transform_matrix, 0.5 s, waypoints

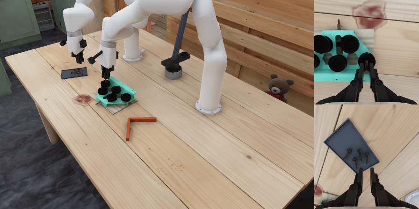R 394 -376 85, 0 0 -100, -85 -53 0, 16. L 369 -115 98, 25 3 -97, 9 -100 -1, 13. Camera 890 962 810, -49 -61 -62, -78 62 0
right matrix: 0.525 -0.851 -0.002 0.394 -0.851 -0.525 0.003 -0.376 -0.004 0.001 -1.000 0.085; gripper: 0.016
left matrix: 0.964 0.095 0.250 0.369 0.089 -0.995 0.033 -0.115 0.252 -0.009 -0.968 0.098; gripper: 0.013

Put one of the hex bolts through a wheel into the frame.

left matrix: 0.964 0.094 0.249 0.367 0.089 -0.995 0.033 -0.115 0.251 -0.009 -0.968 0.096; gripper: 0.000
